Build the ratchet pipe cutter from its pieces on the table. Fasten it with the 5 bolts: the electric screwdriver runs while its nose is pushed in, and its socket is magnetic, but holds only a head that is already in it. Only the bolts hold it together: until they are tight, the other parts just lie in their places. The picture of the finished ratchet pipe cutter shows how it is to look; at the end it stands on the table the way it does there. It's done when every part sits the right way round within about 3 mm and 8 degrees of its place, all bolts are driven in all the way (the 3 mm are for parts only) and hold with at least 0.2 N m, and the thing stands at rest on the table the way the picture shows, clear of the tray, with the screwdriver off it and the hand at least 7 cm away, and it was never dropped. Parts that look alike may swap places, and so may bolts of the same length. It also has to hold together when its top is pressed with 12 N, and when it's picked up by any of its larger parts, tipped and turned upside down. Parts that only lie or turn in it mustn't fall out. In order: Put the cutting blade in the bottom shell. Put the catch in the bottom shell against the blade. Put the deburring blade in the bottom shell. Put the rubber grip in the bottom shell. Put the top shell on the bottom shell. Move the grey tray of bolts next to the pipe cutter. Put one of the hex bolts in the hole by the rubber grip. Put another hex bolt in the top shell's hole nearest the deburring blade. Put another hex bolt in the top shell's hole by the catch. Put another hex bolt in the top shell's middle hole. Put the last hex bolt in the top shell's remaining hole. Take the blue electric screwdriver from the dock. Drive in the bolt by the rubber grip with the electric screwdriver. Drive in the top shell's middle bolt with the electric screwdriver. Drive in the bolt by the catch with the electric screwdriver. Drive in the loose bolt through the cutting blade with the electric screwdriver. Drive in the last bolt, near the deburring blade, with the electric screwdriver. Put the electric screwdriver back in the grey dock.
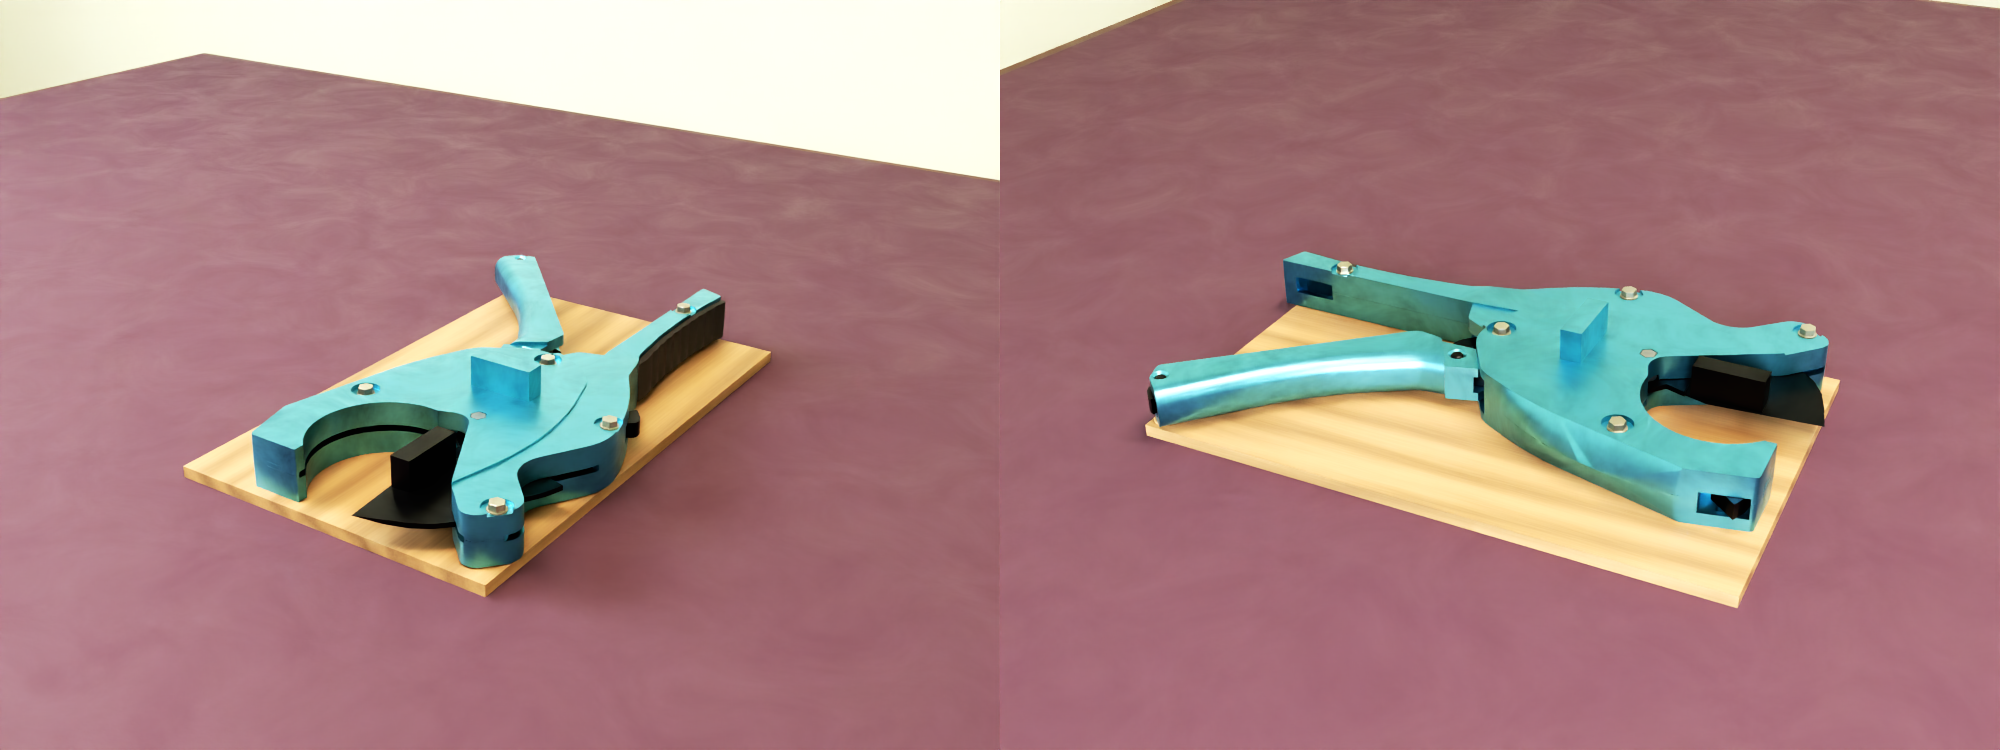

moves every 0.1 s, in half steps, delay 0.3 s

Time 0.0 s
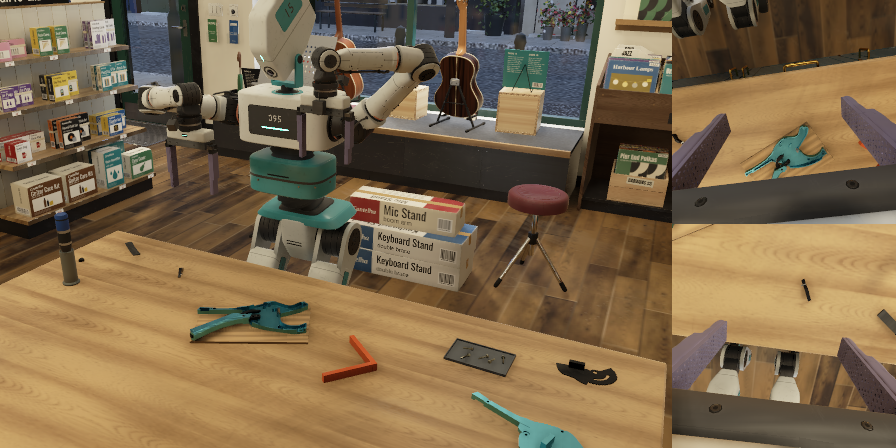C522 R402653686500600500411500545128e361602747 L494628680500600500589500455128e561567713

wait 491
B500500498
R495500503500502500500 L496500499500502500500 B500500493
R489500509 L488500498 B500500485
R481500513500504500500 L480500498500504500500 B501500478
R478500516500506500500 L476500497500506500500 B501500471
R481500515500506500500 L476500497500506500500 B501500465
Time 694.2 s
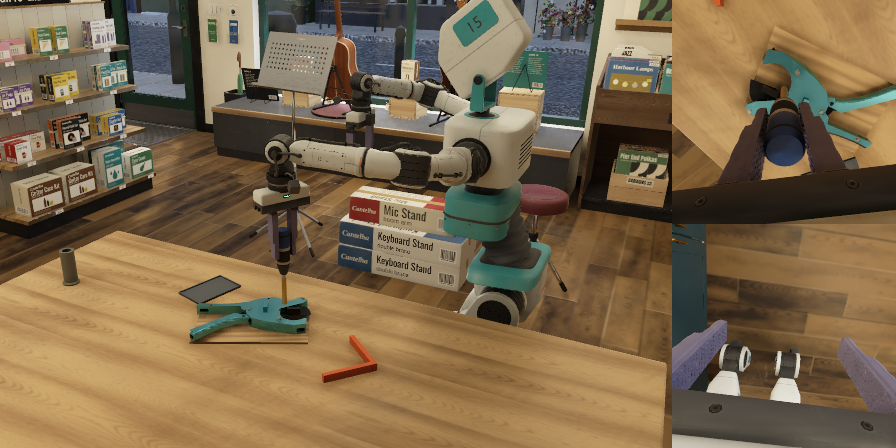C522 R522659777500600500546500589128e583608818 L469670610501600502416502445035e543608596

L497502495
L502500501
hold
hold
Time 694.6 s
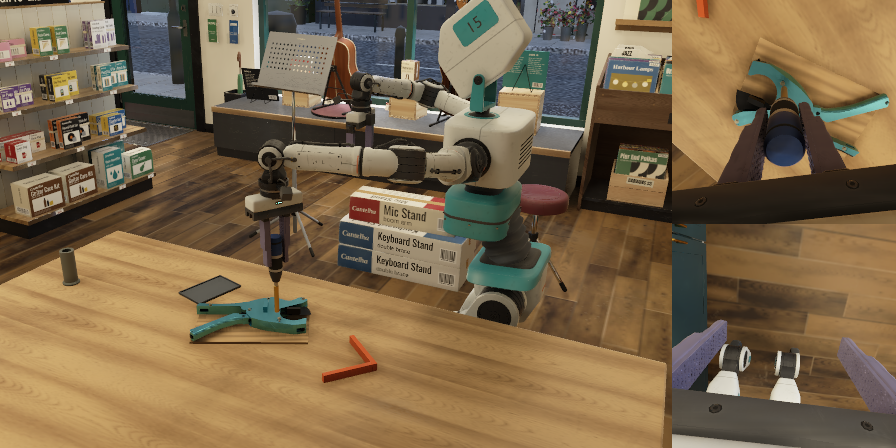C522 R522659777500600500546500589128e583608818 L466671604501600501416501445035e541606598

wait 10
L500498500
hold
hold
hold
hold
hold
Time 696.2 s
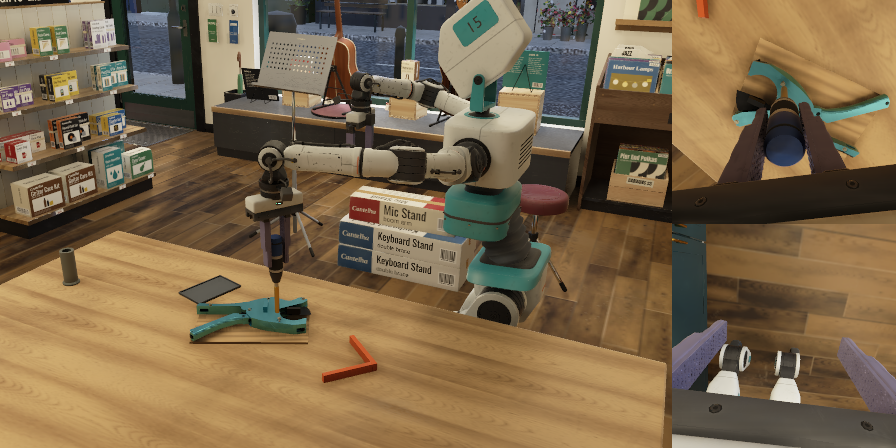C522 R522659777500600500546500589128e583608818 L466671605501600501416501445035e541607598

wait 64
L503500499
L506504495
L509508492
L506512495
L503512499
L502512501
L500510500
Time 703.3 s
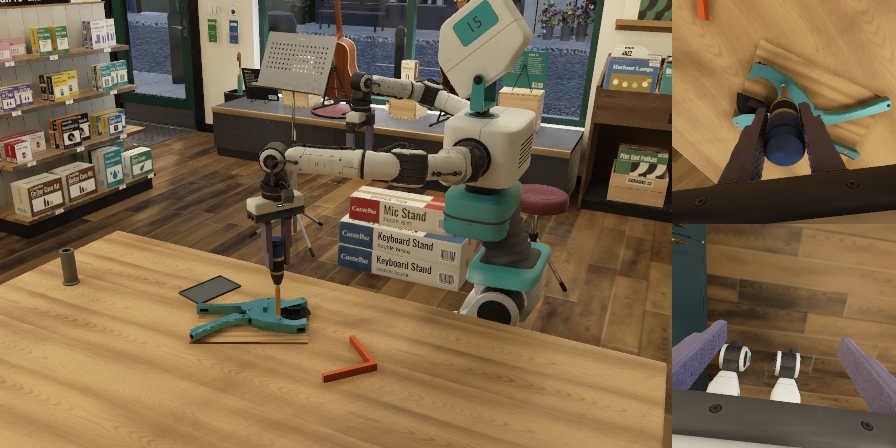C522 R522659777500600500546500589128e583608818 L467673604501600501416501445035e542608597

L500514500
L500514500
L500512500
L500512500
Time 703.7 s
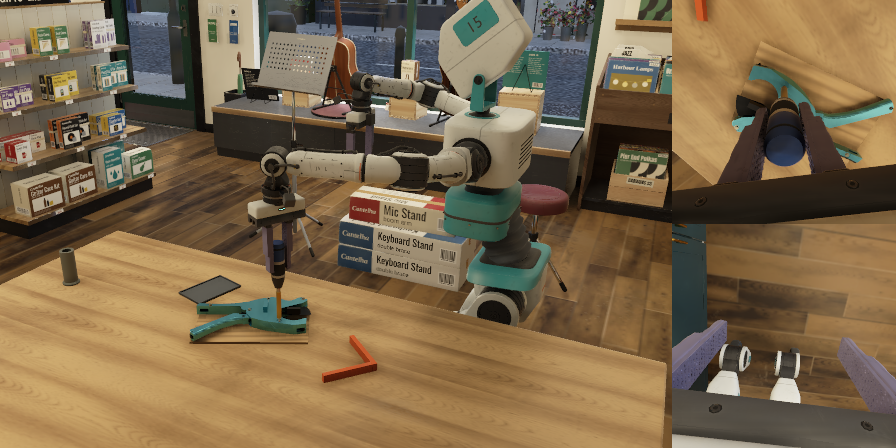C522 R522659777500600500546500589128e583608818 L468675604500600500416501445035e542610596

hold
L500512500
L501514498
hold
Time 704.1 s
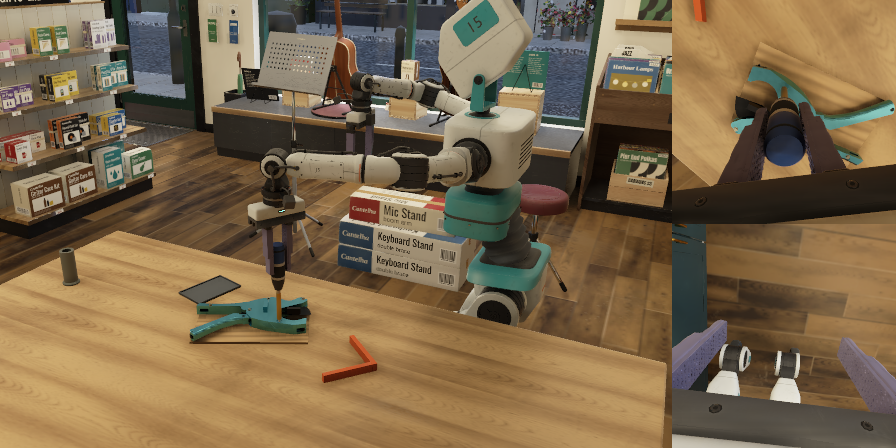C522 R522659777500600500546500589128e583608818 L468676603501600500416500445035e542610596

L501512498
L500514500
L500514500
L500514500
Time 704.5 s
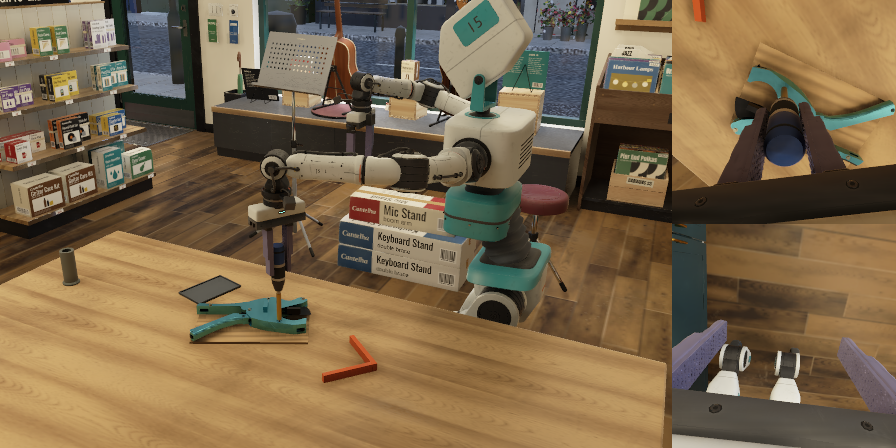C522 R522659777500600500546500589128e583608818 L468676603500600500416500445035e542610596

hold
L501516498
hold
hold
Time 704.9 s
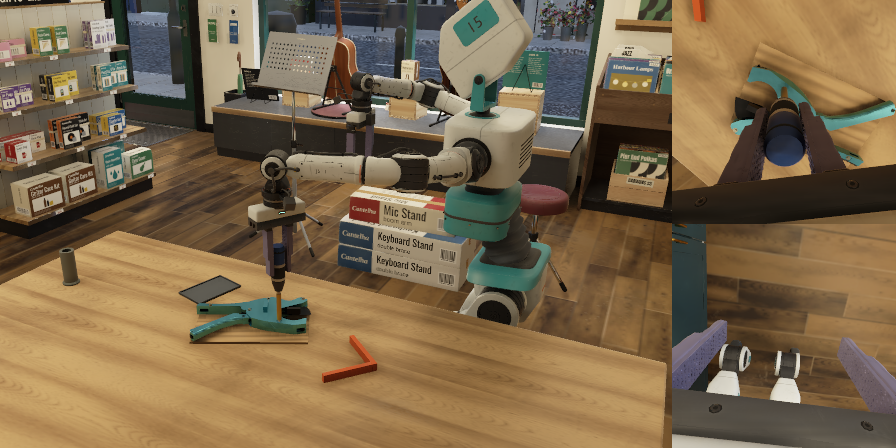C522 R522659777500600500546500589128e583608818 L468677603500600500416500445035e542611596

hold
L500516500
hold
hold
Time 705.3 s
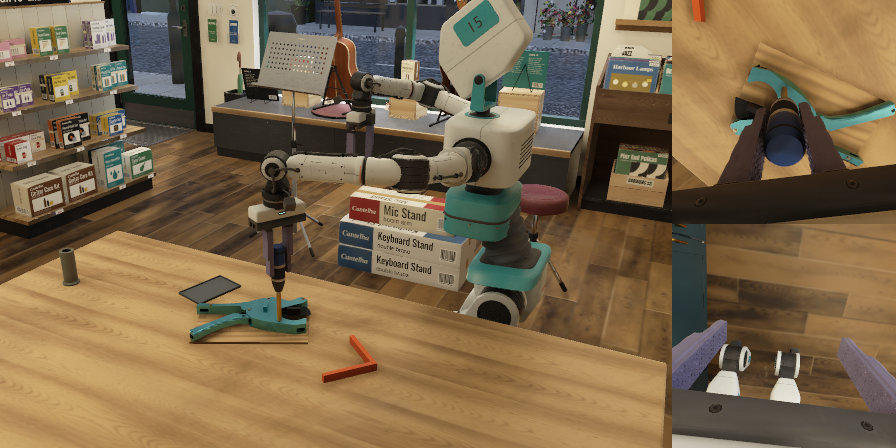C522 R522659777500600500546500589128e583608818 L468677603500600500416500445035e542611596

hold
L501516498
hold
L500516500
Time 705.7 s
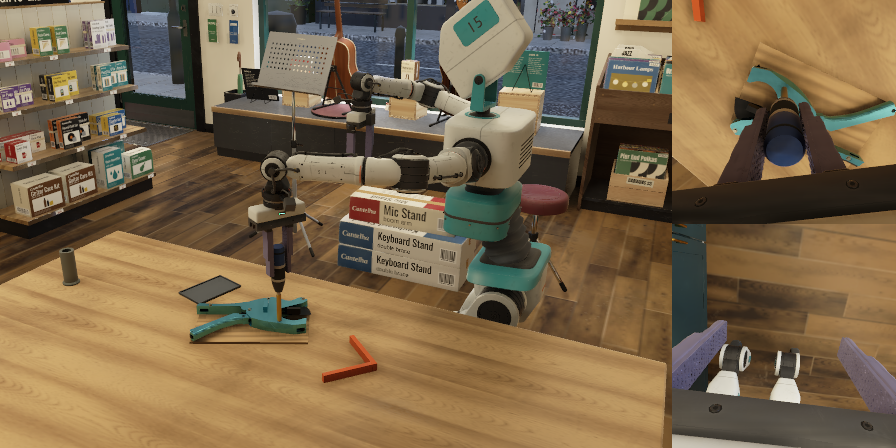C522 R522659777500600500546500589128e583608818 L468677603500600500416500445035e542611596

L500516500
hold
hold
L501516498
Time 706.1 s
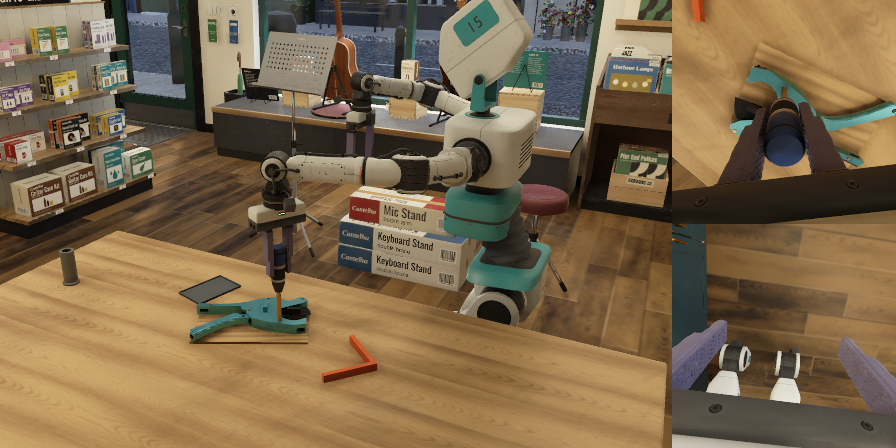C522 R522659777500600500546500589128e583608818 L468677603500600500416500445035e542611596

hold
hold
L500516500
hold
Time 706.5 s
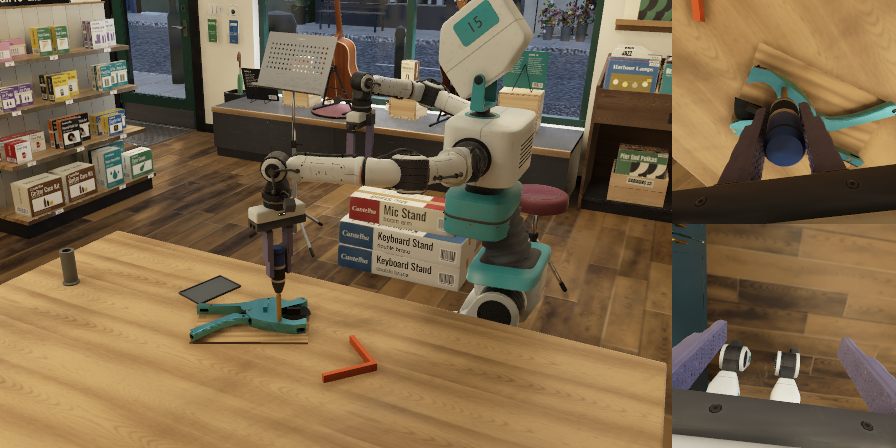C522 R522659777500600500546500589128e583608818 L468678603500600500416500445035e542611596

hold
hold
L501516498
hold
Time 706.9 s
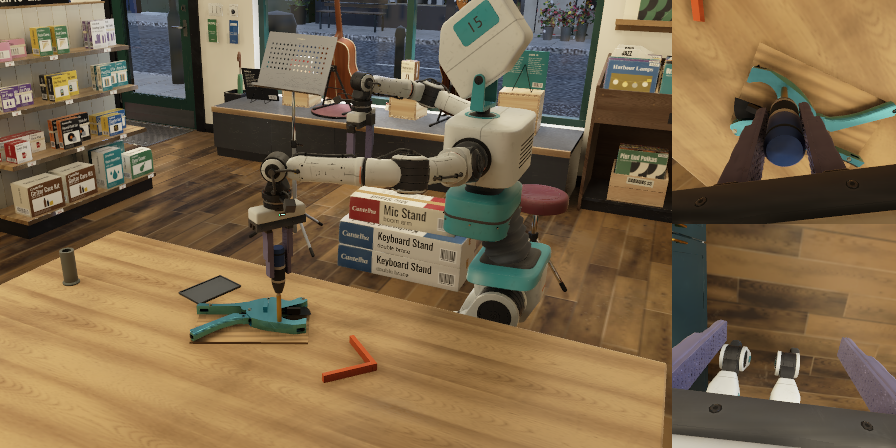C522 R522659777500600500546500589128e583608818 L468678603500600500416500445035e542611596

L500516500
L500516500
hold
hold
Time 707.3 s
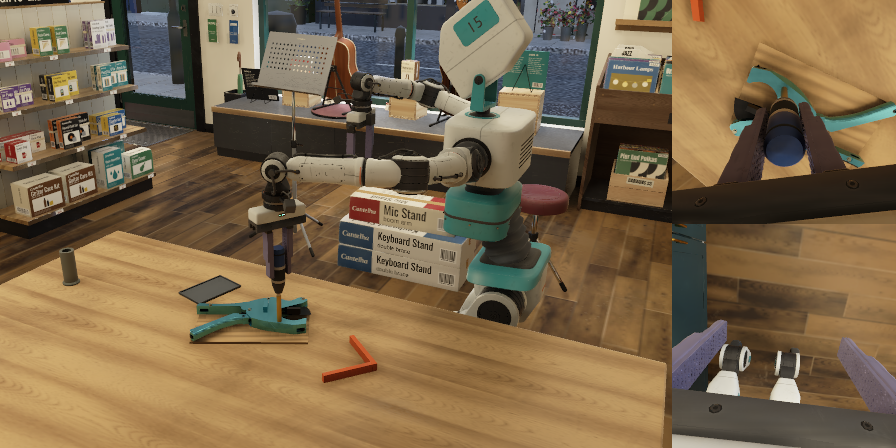C522 R522659777500600500546500589128e583608818 L468678603500600500416500445035e542611596

L501518498
hold
L500516500
hold
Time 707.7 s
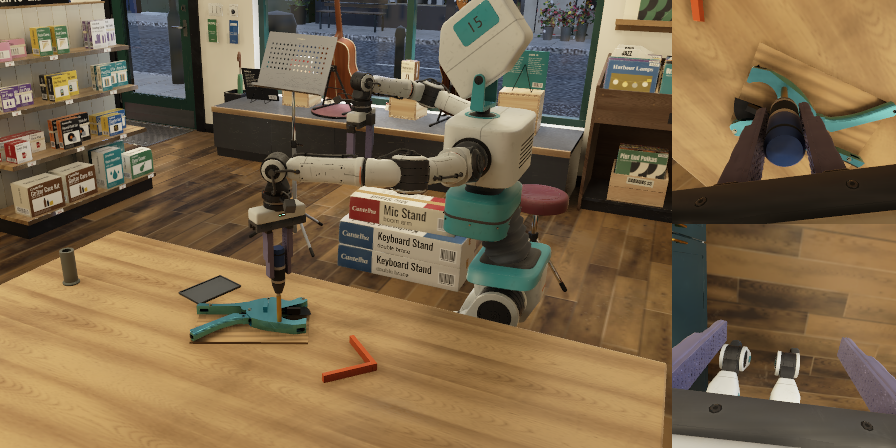C522 R522659777500600500546500589128e583608818 L468678603500600500416500445035e542611596

hold
hold
hold
hold
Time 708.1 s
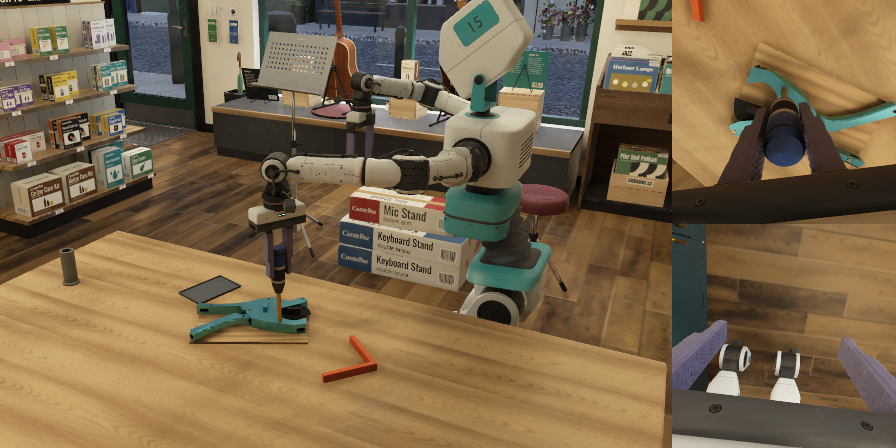C522 R522659777500600500546500589128e583608818 L468678603500600500416500445035e542611596

Le501518496
hold
hold
hold
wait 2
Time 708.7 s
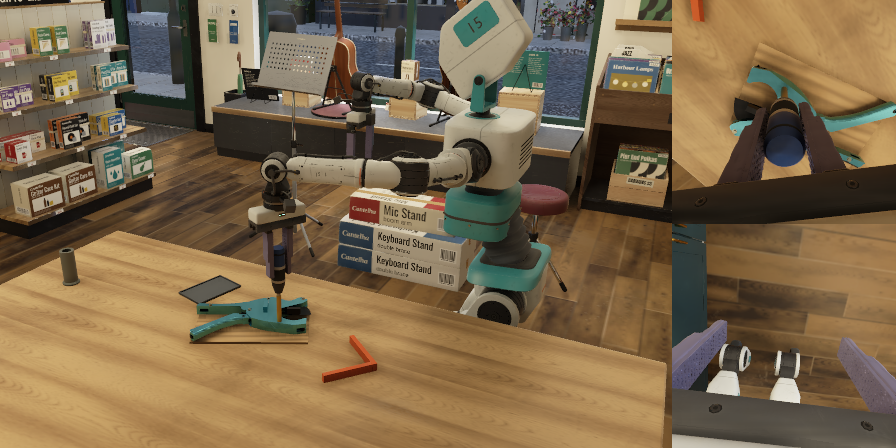C522 R522659777500600500546500589128e583608818 L468678603500600500416500445035e542612596

hold
L501514498
L501510498
L501502498
L501490498
L501478496502498501500
L499460491502490501500
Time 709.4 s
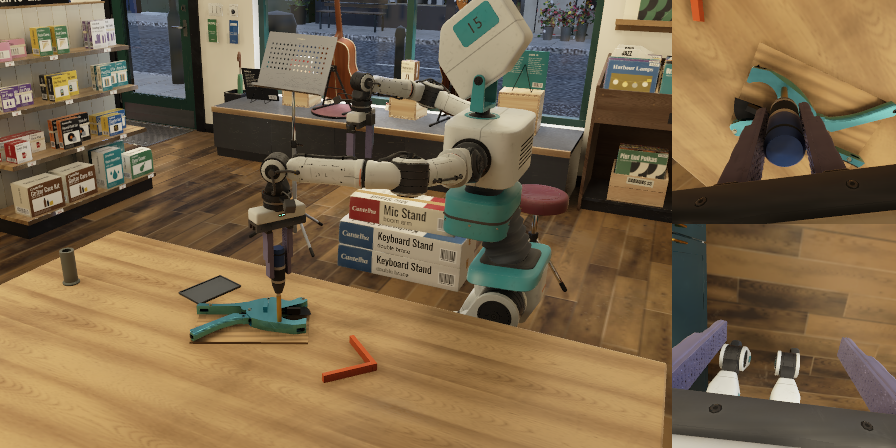C522 R522659777500600500546500589128e583608818 L468678603500600500416500445035e542613596

L495442482500478500500
L496436473498464499500
L498434468500454500500
L498436468500452500500
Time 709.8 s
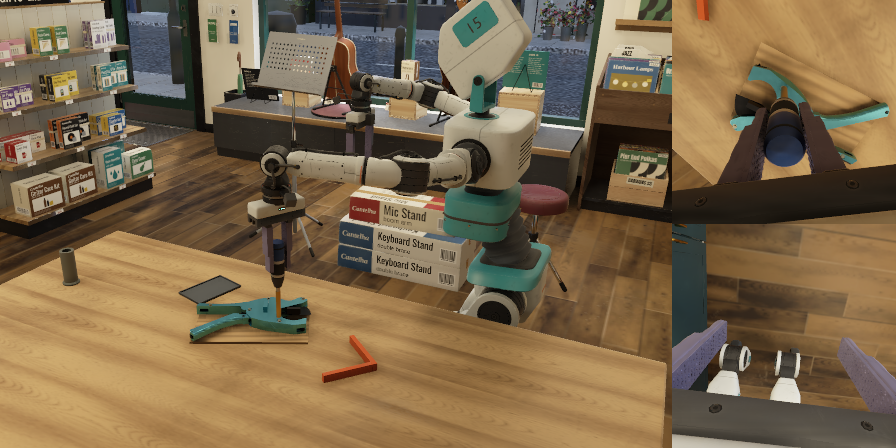C522 R522659777500600500546500589128e583608818 L467672602500600502419501441035e543611596

L497444470500456500500
L496460480499468502500
L497478489499480502500
L500490494
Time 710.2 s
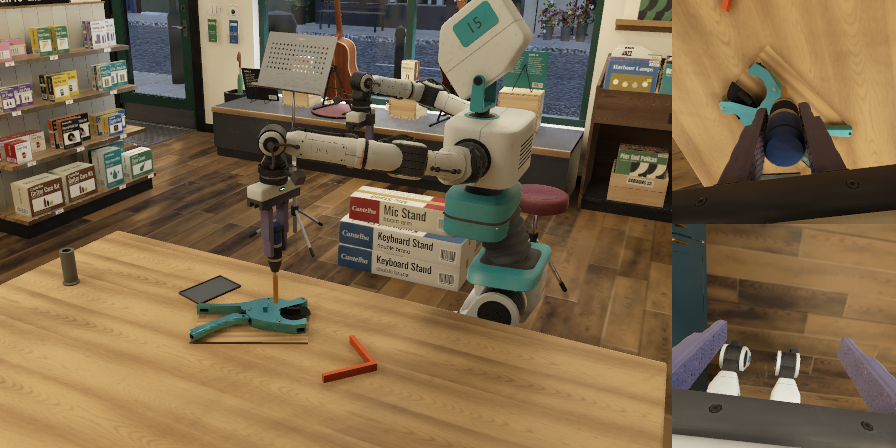C522 R522659777500600500546500589128e583608818 L467658595500600502443501418035e541604599

L501496498
hold
L499498502
hold
